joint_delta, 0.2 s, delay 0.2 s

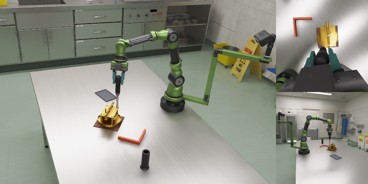R joints 49 10 -1 93 -8 83 -91, 312 -281 264, 27 6 -96, 22 -97 0, 38. Camera 1715 333 1079, -82 -28 -50, -36 93 7

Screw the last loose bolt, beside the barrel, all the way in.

R501498500494499510497462
